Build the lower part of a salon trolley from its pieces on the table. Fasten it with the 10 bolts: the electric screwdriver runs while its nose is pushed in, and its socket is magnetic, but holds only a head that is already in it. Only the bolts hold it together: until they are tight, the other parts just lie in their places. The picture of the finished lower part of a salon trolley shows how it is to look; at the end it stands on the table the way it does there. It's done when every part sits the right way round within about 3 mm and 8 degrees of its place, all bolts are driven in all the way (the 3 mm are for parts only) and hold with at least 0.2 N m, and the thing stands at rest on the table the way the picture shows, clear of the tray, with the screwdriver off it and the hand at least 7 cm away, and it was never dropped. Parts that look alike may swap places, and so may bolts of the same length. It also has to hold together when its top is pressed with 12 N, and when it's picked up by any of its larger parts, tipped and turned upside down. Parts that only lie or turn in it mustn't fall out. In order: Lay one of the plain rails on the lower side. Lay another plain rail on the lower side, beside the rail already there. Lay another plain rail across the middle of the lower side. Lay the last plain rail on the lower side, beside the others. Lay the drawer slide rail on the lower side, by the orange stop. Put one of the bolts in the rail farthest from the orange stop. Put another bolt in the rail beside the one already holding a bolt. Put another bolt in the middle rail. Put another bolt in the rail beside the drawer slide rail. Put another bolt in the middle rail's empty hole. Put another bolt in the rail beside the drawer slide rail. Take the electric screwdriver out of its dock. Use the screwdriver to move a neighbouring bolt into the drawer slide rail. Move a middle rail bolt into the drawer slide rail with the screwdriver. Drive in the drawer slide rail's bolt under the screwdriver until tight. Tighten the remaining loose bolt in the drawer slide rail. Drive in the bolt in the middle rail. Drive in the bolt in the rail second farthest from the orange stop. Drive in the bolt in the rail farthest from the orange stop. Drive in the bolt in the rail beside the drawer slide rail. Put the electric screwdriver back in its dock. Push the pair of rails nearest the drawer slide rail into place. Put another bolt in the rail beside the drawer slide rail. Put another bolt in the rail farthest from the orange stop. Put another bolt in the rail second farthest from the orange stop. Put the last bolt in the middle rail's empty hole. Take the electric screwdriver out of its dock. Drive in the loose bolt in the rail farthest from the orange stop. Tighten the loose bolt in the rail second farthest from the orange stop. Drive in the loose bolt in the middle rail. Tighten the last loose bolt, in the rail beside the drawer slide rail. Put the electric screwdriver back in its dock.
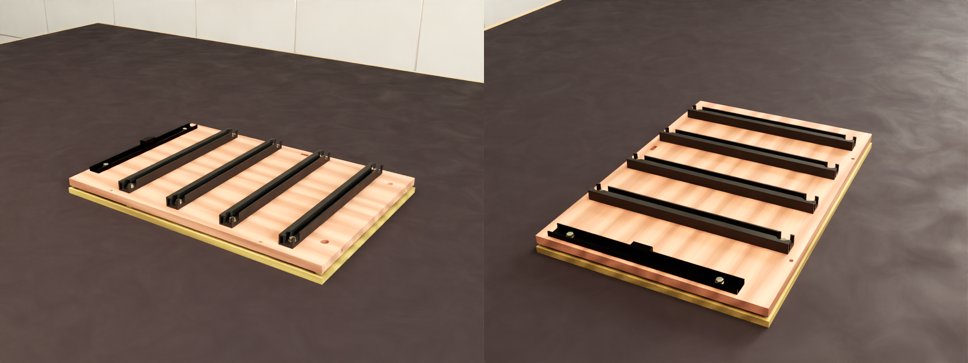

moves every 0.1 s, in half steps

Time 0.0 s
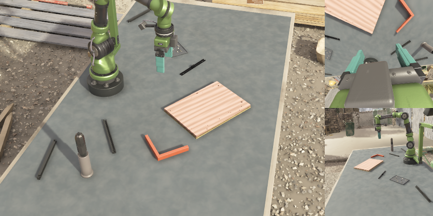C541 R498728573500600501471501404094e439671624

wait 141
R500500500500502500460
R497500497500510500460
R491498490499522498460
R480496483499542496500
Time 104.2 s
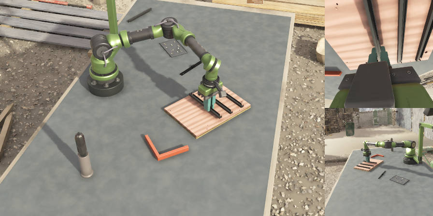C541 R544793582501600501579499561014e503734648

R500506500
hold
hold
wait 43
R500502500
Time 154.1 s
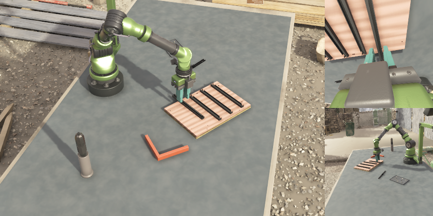C541 R517791595499600500421499438028e453690586

R509522489
R504524492
R503520495
R499514498
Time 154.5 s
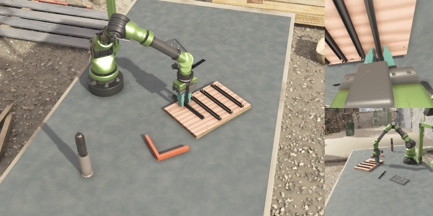C541 R518796593499600500422499437028e455693584

R500506500
R500502500
hold
R500500500500500500472
R500500500
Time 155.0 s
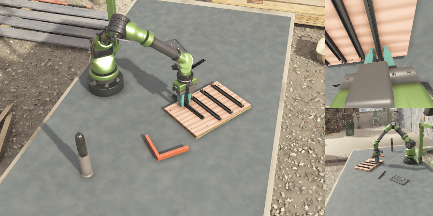C541 R518796593499600500422499437028e456694584

hold
hold
hold
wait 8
R500498500
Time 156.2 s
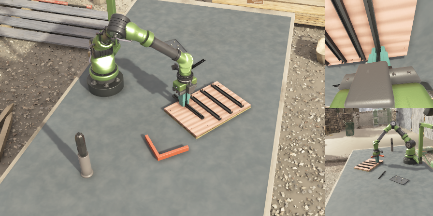C541 R518796593499600500422499437014e456694584

R500490500
R500480500500498500500
R501470497500488500500e485492498
R503468495500474500500
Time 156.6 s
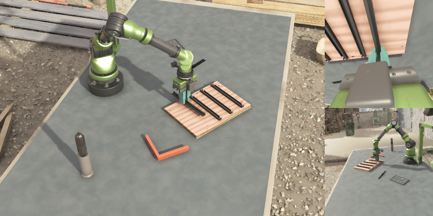C541 R518791593499600500426499433014e454692585

R505476488500454500500
R508488485500436500500
R511498482500426500500
R513502481500422500500e501522477
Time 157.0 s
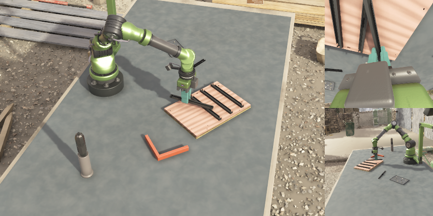C541 R520789590499600500465500406014e453693582

R511502480500420500500
R511502480500418500500
R511502482500418500500
R511502482498420501500e504520484
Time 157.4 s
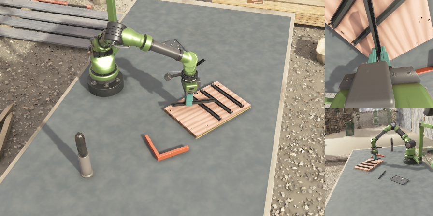C541 R522789586499600500516501401014e453698579

R511502482498420501500
R511502480500420500500
R512502479500418500500
R513502481500418500500e504520486
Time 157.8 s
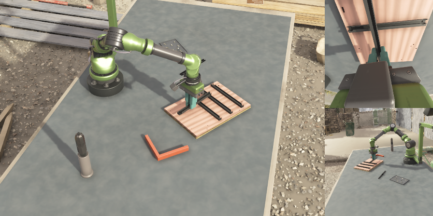C541 R525790582499600500574501433014e454701576

R511502482500418500500
R511502482500420500500
R511502480499420498500
R511500480499418498500e503518489
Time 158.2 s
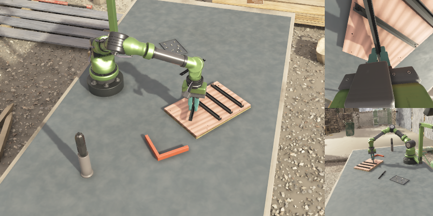C541 R527790578500600500599500486014e455705574

R511500480500418500500
R511502480500420500500
R511504482500422500500
R512508484500428500500e508518491
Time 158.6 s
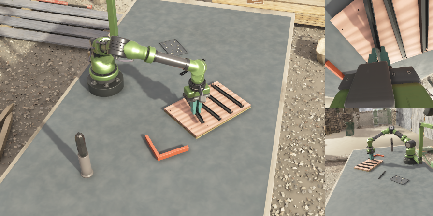C541 R530791574500600501591500542014e456708572

R509514487500446500500
R504518492500466500500
R503516497499484498500
R502512499
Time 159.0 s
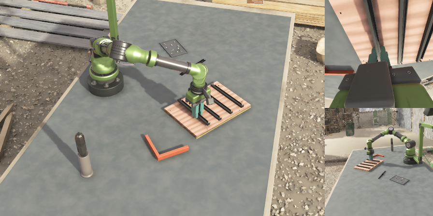C541 R531794573500600501579500561014e457711571

R500506500500500500500
hold
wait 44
R499500498
R499502496
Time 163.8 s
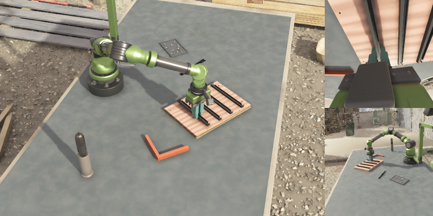C541 R531795572500600501579500561014e457712570

R501504496
R502506499
hold
R501502502
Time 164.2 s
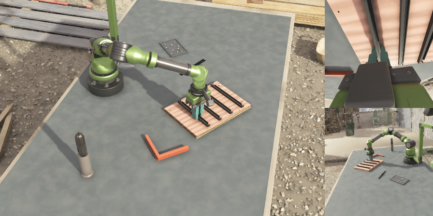C541 R531796572500600501579500561014e458712570

R499502503
hold
R497500499
R497500499
